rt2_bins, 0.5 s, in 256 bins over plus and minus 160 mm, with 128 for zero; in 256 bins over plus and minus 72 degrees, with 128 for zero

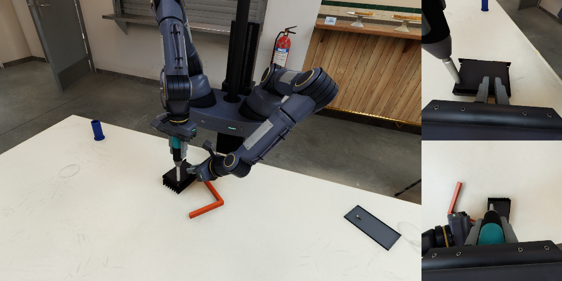R 486 -52 938, 2 0 -100, -19 -98 0, 33. L 429 -26 822, -24 -78 -57, -95 30 0, 11. Base. Camera 1037 223 1420, -78 -24 -57, -33 94 6

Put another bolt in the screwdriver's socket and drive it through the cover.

0 128 128 126 128 128 128 255 128 128 128 128 128 128 230 128 128 128
